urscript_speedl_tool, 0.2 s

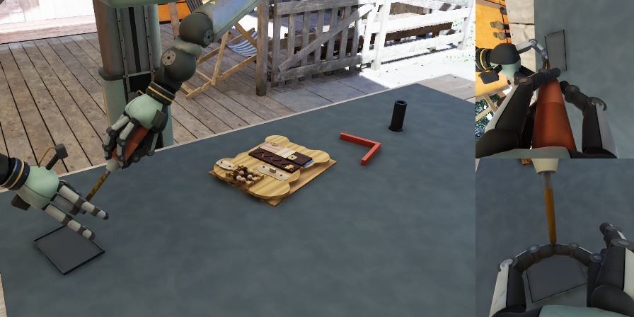R -330 541 748, 60 71 37, 53 0 -85, 0, tips 0 -9 128, 23 77 145, 0 5 130, -23 86 142. L -250 455 800, -53 77 -35, 66 63 41, 27, tips 0 15 144, 23 0 146, 0 -30 147, -23 -1 146. Base. Camera 644, 0 50 87, 100 0 0

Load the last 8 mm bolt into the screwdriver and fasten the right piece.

speedl(in_tool([0.000, 0.000, 0.000, 0.00, 0.00, 0.00]), a=5) # right
rq_move(255) # right
set_thumb([0.000, 0.000, 0.000]) # right
set_index([0.000, 0.000, 0.000]) # right
set_middle([0.000, 0.000, 0.000]) # right
set_ring([0.000, 0.000, 0.000]) # right
speedl(in_tool([0.002, -0.001, 0.013, 0.00, 0.00, 0.00]), a=5) # left
rq_move(231) # left
set_thumb([0.000, 0.000, 0.000]) # left
set_index([0.000, 0.000, 0.000]) # left
set_middle([0.000, 0.000, 0.000]) # left
set_ring([0.000, 0.000, 0.000]) # left
set_base([0.000, 0.000, 0.00])
